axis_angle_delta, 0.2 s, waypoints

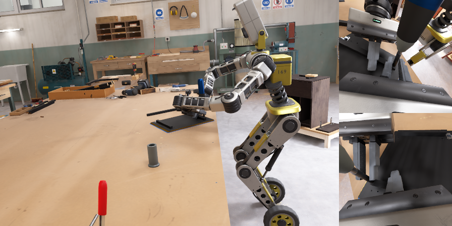R 436 131 23, 37 73 -58, 90 -44 1, 0. L 388 159 55, -56 -66 -50, -80 59 11, 18. Base. Camera 317 1846 521, 15 -95 -26, -99 -13 -8

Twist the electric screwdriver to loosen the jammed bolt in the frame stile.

right position: -0.1 -0.4 -2.0; rotation: -0.75 0.64 -0.18 2.7
left position: -0.1 -0.1 -0.1; rotation: 0.42 -0.91 -0.01 2.7; gripper: 0.0
base: 0.0 0.0 0.0
